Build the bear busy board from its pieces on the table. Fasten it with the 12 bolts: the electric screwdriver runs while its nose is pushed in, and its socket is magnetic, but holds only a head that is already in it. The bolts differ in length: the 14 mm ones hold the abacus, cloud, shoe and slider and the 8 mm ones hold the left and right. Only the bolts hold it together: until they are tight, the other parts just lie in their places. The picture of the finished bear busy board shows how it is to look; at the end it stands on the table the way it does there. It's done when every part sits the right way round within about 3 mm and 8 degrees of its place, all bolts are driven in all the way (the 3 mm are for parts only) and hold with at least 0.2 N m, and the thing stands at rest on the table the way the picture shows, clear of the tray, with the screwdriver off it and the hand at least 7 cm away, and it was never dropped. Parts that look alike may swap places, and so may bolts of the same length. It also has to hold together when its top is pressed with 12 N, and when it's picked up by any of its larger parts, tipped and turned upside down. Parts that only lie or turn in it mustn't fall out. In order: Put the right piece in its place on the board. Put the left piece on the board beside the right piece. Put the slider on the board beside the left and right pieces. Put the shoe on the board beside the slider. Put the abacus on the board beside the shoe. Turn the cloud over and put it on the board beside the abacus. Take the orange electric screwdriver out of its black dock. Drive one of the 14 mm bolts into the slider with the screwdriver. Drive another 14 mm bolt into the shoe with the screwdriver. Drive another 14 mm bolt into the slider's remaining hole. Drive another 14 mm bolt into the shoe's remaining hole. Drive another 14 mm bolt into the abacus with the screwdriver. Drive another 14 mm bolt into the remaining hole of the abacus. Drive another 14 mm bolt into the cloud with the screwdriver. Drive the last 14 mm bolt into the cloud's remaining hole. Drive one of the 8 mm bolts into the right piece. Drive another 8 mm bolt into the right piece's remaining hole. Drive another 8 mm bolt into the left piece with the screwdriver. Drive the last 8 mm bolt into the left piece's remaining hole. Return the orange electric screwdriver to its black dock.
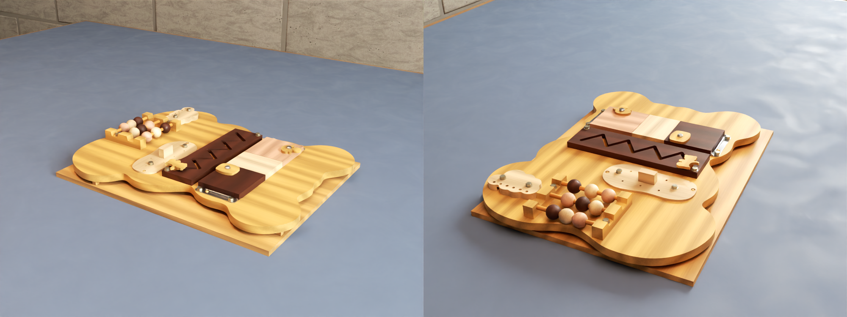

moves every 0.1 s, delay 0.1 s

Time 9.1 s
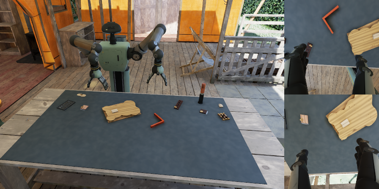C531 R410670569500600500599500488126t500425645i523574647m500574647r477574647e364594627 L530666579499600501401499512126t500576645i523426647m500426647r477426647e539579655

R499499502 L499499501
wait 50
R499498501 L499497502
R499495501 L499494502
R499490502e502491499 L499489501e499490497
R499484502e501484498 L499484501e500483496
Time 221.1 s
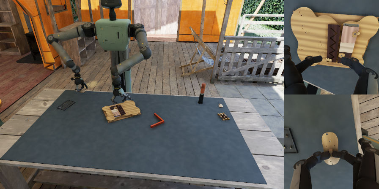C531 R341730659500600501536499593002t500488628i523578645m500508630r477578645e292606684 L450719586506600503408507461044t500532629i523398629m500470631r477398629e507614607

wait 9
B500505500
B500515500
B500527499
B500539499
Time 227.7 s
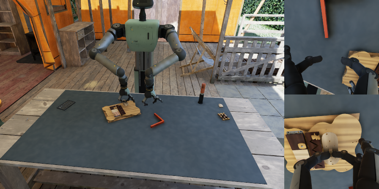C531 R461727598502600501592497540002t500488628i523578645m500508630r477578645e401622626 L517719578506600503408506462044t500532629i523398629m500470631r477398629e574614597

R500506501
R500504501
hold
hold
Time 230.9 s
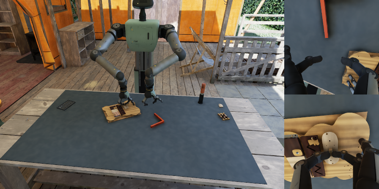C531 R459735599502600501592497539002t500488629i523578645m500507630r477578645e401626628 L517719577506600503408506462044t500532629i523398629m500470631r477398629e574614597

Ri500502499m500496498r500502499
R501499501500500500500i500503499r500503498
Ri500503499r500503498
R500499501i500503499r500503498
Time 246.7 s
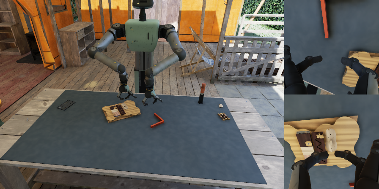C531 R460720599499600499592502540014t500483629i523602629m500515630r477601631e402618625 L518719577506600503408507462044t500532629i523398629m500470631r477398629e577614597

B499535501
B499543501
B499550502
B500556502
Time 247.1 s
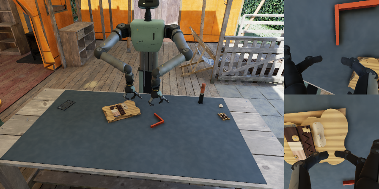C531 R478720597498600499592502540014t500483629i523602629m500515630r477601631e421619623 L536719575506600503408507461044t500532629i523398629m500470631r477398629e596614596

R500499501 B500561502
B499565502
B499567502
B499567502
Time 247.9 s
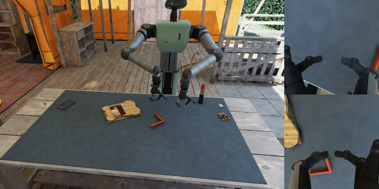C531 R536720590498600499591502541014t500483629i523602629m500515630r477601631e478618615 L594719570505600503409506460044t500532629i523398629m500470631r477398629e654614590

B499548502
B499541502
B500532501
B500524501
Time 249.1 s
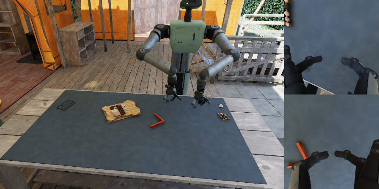C531 R561720588498600499591502542014t500483629i523602629m500515630r477601631e500618613 L619719567506600503409506460044t500532629i523398629m500470631r477398629e676614589

hold
hold
hold
hold
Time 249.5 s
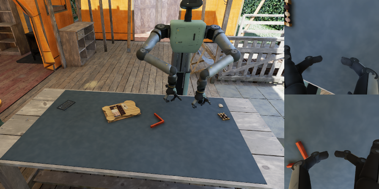C531 R561720588498600499591502542014t500483629i523602629m500515630r477601631e500618613 L619719567506600503409506460044t500532629i523398629m500470631r477398629e676614589

Lt500501501m500499501
Lt500507508i500505505m500493507r500505505
Lt500522516i500515511m500478515r500515511
Lt500536516i500524516m500467515r500524516
Lt500535510i500522513m500465509r500525514
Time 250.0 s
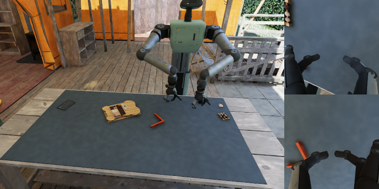C531 R561720588498600499591502542014t500483629i523602629m500515630r477601631e500618613 L619719567506600503409506460082t500549643i523410638m500450645r477410640e676614589

Lt500523503i500516508
Lt500513498m500489499
hold
Li500502501m500499500
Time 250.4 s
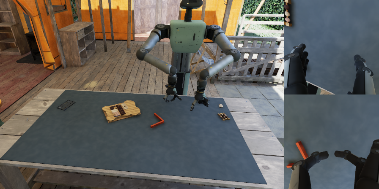C531 R561720588498600499591502542014t500483629i523602629m500515630r477601631e500618613 L619719567506600503409506460126t500573646i523425646m500427647r477426647e676614589

Lm500499500
hold
Lt500501500
hold
L503499501500498500500
L508499501499495500500t500499500i500501500m500501500r500501500
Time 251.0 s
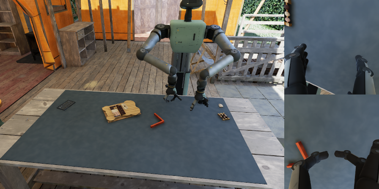C531 R561720588498600499591502542014t500483629i523602629m500515630r477601631e500618613 L620719567506600503409507458126t500576645i523426647m500426647r477426646e676614589

L515500501499490500500t500495500i500504500m500504500r500505500
L522500501499484500500t500492500i500508500m500508500r500508500
L531499499499478501500t500490500i500510500m500510500r500510500
L537498498498473501500t500489500i500511500m500510500r500510500
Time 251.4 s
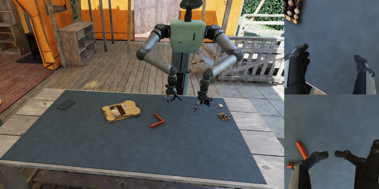C531 R561720588498600499591502542014t500483629i523602629m500515630r477601631e500618613 L629720567504600503421505438117t500568645i523434647m500434647r477434647e686615591

L542497498498469501500t500491500i500504500m500504500r500505500
L545497498498467501500i500503500m500504500r500505500
L544497499498468501500t500501500i500503500m500503500
L542497501499470500500t500501500
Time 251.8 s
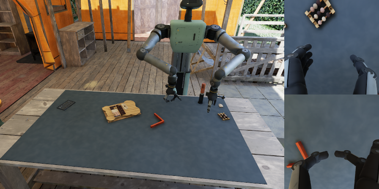C531 R561720588498600499591502542014t500483629i523602629m500515630r477601631e500618613 L648719565502600501460502409103t500561645i523440647m500440647r477441647e703615599

L542497501499470500500t500499500
L541497499499470501500t500496500m500502500r500503500
L536497498499474501500t500488501i500505501m500506501r500507501
L529498499499479501500t500480501i500510501m500511501r500511501
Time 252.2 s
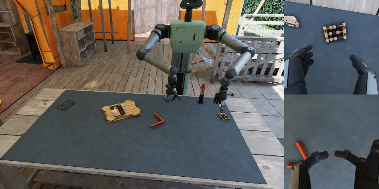C531 R561720588498600499591502542014t500483629i523602629m500515630r477601631e500618613 L666718564500600501503501400098t500558646i523442647m500443647r477444647e715613607

L520499500499485500500t500502500i500499500m500499500r500498500
L513498500500490500500t500507499i500497499m500496499
L506498500500495500500
L502499501
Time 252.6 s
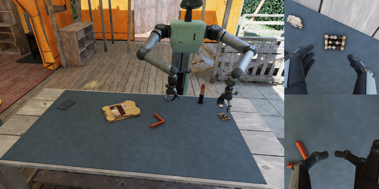C531 R561720588498600499591502542014t500483629i523602629m500515630r477601631e500618613 L673717564500600500520500402097t500558646i523443647m500443647r477443647e719613611

Lt500502499
L500499501500500500500
hold
hold
hold
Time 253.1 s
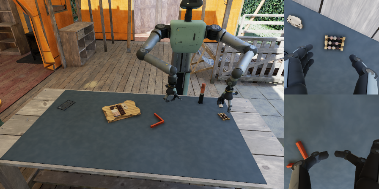C531 R561720588498600499591502542014t500483629i523602629m500515630r477601631e500618613 L673717564500600500520500402100t500559645i523442647m500442647r477442647e719613611

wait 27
L499500501
L500504501
L501510500
L503518499
L504524498
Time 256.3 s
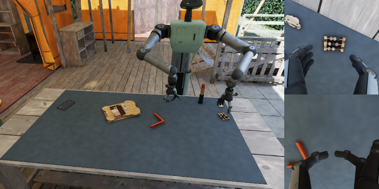C531 R561720588498600499591502542014t500483629i523602629m500515630r477601631e500618613 L674722563500600501520501402100t500559645i523442647m500442647r477442647e718615611

L504527497
L505527497
L502521499499501499500e490508495
L500514501
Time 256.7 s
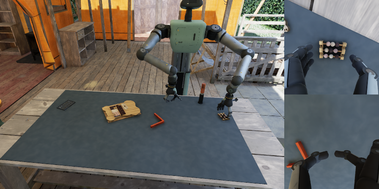C531 R561720588498600499591502542014t500483629i523602629m500515630r477601631e500618613 L676734562500600501519500402100t500559645i523442647m500442647r477442647e714620609

L499508501
L499505502
L500502501
hold
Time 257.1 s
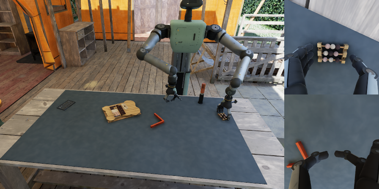C531 R561720588498600499591502542014t500483629i523602629m500515630r477601631e500618613 L675737562501600500519500402100t500559645i523442647m500442647r477442647e713621609

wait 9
L499500501
L499502501
L499504501
L499504500501500501500
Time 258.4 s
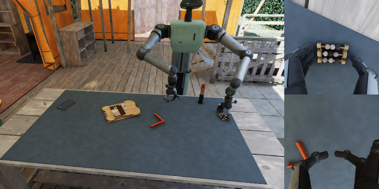C531 R561720588498600499591502542014t500483629i523602629m500515630r477601631e500618613 L675738562501600500519500402100t500559645i523442647m500442647r477442647e712622609

L499503500
L500503500
L500502501
hold
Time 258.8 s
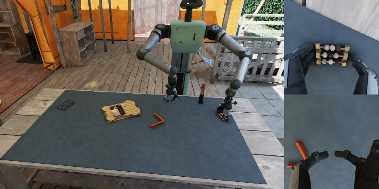C531 R561720588498600499591502542014t500483629i523602629m500515630r477601631e500618613 L675740562500600501519501402100t500559645i523442647m500442647r477442647e711623609

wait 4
Lt500496500i500502500m500503500r500502500
Lt500493500i500506500m500506500r500506500
Lt500489500i500509500m500509500r500509500
Lt500489500i500511500m500511500r500511500
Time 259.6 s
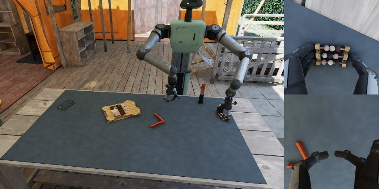C531 R561720588498600499591502542014t500483629i523602629m500515630r477601631e500618613 L675740562500600501519501402091t500555645i523447647m500447647r477447647e711623609

Li500512500m500512500r500511500
Lt500493500i500512500m500512500r500512500
Lt500503500i500499500m500500501r500499500
Lt500497501i500501500m500501500r500500499
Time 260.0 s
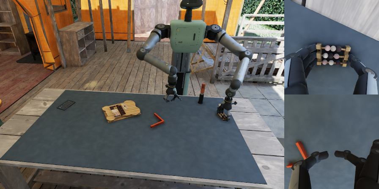C531 R561720588498600499591502542014t500483629i523602629m500515630r477601631e500618613 L675740562500600501519501402081t500553645i523454647m500454647r477454647e711622609

Lt500490501i500501500m500502500r500501500
Lt500488501i500505500r500505500
Lt500485500i500509500m500508500r500509500
Lr500510500
Li500510500
hold
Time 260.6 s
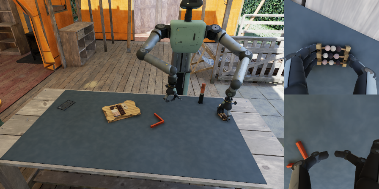C531 R561720588498600499591502542014t500483629i523602629m500515630r477601631e500618613 L675740562500600501519501402080t500552645i523454647m500454647r477454647e711623609

Lt500487499i500509499
hold
Lr500508500
Li500508500
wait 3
L500498501
L500496500
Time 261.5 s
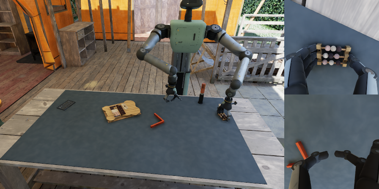C531 R561720588498600499591502542014t500483629i523602629m500515630r477601631e500618613 L675740562500600501519501402080t500552645i523455647m500454647r477455647e711622609

L499495500
L499492501
L499489501
L499486501
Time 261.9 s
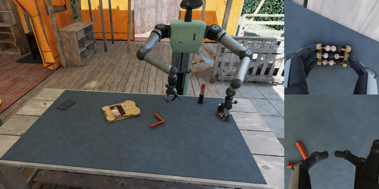C531 R561720588498600499591502542014t500483629i523602629m500515630r477601631e500618613 L675737561500600501519501402080t500552645i523455647m500455647r477455647e713621609

L499483501
L500482501
L500483502
L499487502
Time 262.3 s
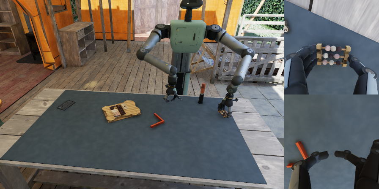C531 R561720588498600499591502542014t500483629i523602629m500515630r477601631e500618613 L675730562500600501519501402080t500552645i523455647m500455647r477455647e715618610

L499491501
L500495501
hold
L499498501
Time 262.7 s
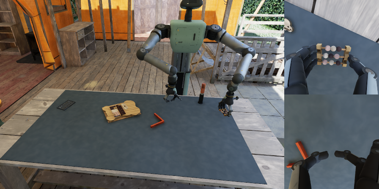C531 R561720588498600499591502542014t500483629i523602629m500515630r477601631e500618613 L676728562500600501519501402080t500552645i523455647m500455647r477455647e716617610

hold
L499499501
hold
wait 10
B500496500
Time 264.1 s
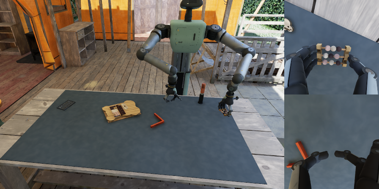C531 R561720588498600499591502542014t500483629i523602629m500515630r477601631e500618613 L675728562500600501519501402080t500552645i523455647m500455647r477455647e716617610

B500490500
B500482500
B500474500
B500467500
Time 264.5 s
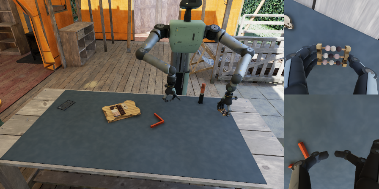C531 R556719588498600499591502542014t500483629i523602629m500515630r477601631e492618614 L670728562499600501519501402080t500552645i523455647m500455647r477455647e709617610

B500461499
B500454499
B499449500
B499444500
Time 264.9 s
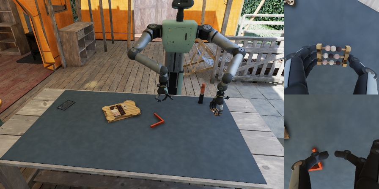C531 R537720590498600499591502541014t500483629i523602629m500515630r477601631e473618616 L651728564499600501519501402080t500552645i523455647m500455647r477455647e689617612

B500440499
Lm500507499 B500436499
B500434499
B500432499
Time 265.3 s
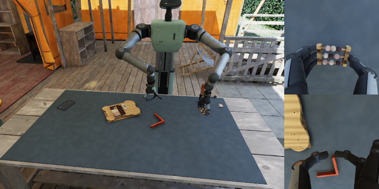C531 R510720593498600499591502541014t500483629i523602629m500515630r477601631e445618619 L624728567500600501519501402080t500552645i523455647m500455647r477455647e661617615

B500430499
Lt500486500 B499429500
B499430500
B499430499
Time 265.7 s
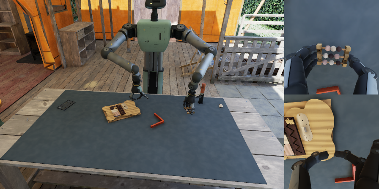C531 R479720597498600499591502541014t500483629i523602629m500515630r477601631e414618623 L593728570500600501518501402080t500552645i523455647m500455646r477455647e630617619

B500433499
B500436499
B500440499
B500444499
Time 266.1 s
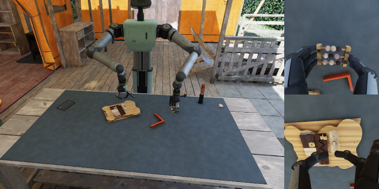C531 R449720600498600499591502541014t500483629i523602629m500515630r477601631e385618626 L563727574500600501518501402080t500552645i523455647m500455646r477455647e601617621

B500448500
B500453500
B499460500
B499466499
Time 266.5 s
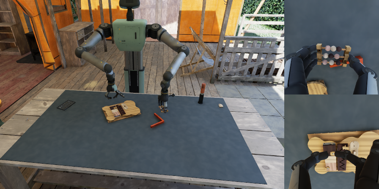C531 R427720603498600499591502541014t500483629i523602629m500515630r477601631e364618629 L541727576500600501518501402080t500552645i523455647m500455646r477455647e580617624

B500474499
B500481500
B500488500
hold
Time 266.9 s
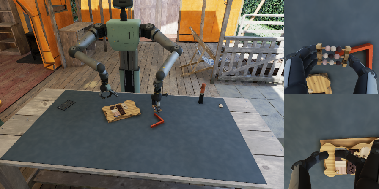C531 R416720604498600499591502541014t500483629i523602629m500515630r477601631e355618630 L530727577500600501518501402080t500552645i523455647m500455646r477455647e571617625

hold
hold
hold
hold
